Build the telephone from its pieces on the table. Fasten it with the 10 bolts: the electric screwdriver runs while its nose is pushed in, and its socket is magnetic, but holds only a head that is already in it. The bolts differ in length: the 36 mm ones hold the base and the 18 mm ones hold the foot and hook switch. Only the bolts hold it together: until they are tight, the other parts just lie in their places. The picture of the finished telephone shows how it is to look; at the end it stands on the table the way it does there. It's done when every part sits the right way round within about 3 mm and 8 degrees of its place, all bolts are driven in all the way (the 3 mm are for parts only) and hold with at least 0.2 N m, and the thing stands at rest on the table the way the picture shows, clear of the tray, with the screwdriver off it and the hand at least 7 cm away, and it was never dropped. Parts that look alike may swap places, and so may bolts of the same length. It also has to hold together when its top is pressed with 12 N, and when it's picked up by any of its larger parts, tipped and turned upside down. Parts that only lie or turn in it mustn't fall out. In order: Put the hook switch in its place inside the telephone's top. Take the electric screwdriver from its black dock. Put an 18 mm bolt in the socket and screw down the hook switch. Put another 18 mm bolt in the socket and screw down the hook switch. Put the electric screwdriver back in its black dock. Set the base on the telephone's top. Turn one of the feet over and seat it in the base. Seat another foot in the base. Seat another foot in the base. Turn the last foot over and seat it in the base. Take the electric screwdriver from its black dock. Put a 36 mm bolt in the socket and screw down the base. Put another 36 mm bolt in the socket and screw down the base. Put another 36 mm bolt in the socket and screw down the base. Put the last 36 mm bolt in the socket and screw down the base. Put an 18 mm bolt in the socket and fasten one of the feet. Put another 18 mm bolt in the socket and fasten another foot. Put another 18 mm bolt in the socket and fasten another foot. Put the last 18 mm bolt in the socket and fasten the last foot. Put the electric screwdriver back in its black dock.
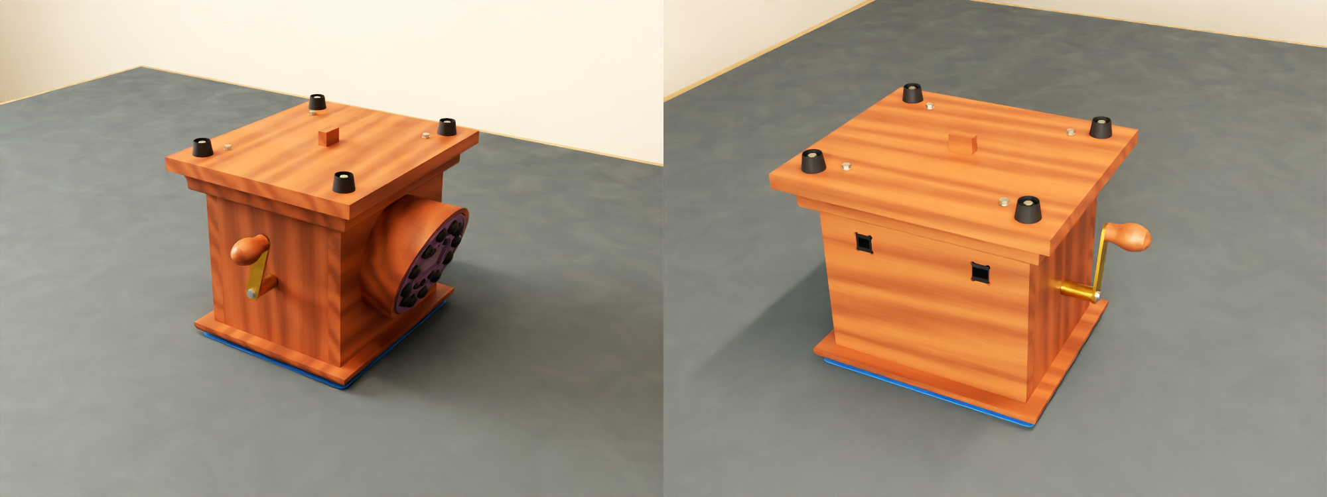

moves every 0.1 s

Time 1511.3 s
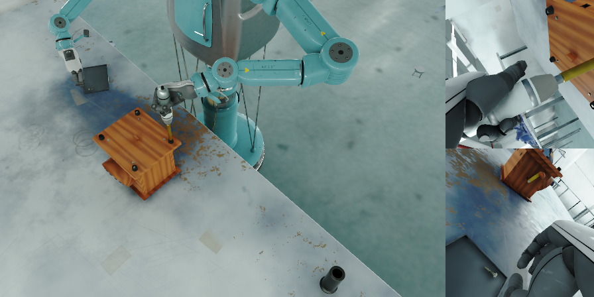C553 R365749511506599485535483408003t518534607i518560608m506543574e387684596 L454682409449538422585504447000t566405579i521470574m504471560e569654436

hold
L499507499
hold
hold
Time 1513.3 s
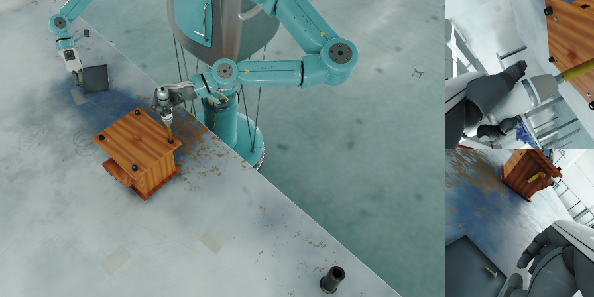C553 R365749511506599485535483408003t518534607i518560608m506543574e387684596 L453682409449538422585504447000t566405579i521470574m504471560e569655436

hold
hold
hold
hold
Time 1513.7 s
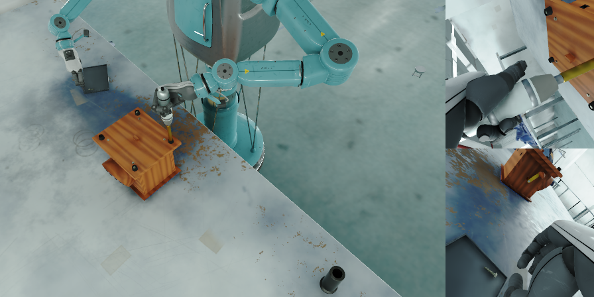C553 R365749511506599485535483408003t518534607i518560608m506543574e387684596 L453682409449538422585504447000t566405579i521470574m504471560e569655436

hold
hold
hold
hold
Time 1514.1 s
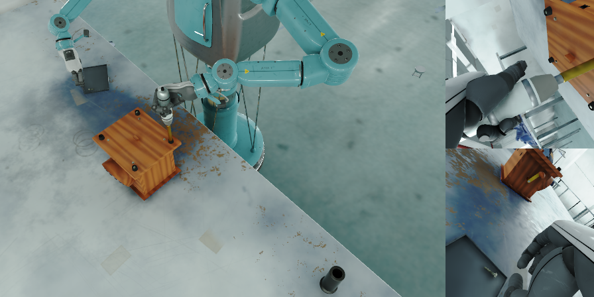C553 R365749511506599485535483408003t518534607i518560608m506543574e387684596 L453683409449538422585504447000t566405579i521470574m504471560e569655436

hold
hold
hold
hold
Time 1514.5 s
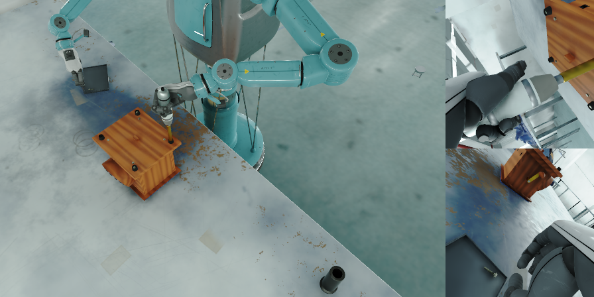C553 R365749511506599485535483408003t518534607i518560608m506543574e387684596 L453683409450538422585504447000t566404579i521470573m504471559e569655436

hold
hold
L500506500
hold
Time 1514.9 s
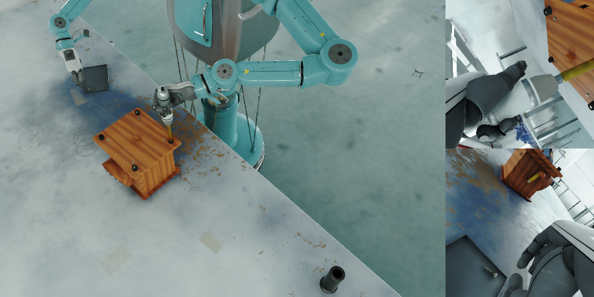C553 R365749511506599485535483408003t518534607i518560608m506543574e387684596 L453683409449538422585504447000t566404579i521470574m504471560e569655436

hold
hold
hold
hold
